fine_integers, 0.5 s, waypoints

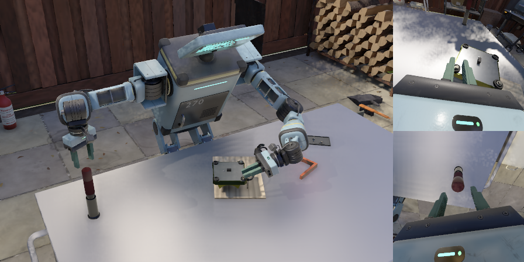R 381 -652 265, 0 1 -100, 42 -91 -1, 56. L 575 -69 125, -24 -91 -33, -97 26 -1, 18. Base. Camera 1717 -903 1170, -75 40 -52, 48 88 0
38099,-65233,26512,-30611,-6741,-26,5614,57496,-6860,12472,12132,-16001,8788,1775,0,0,0

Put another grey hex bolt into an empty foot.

38098,-65223,26540,-30622,-6736,-24,5614,54833,2080,15020,17084,-12806,4712,1776,7,0,1
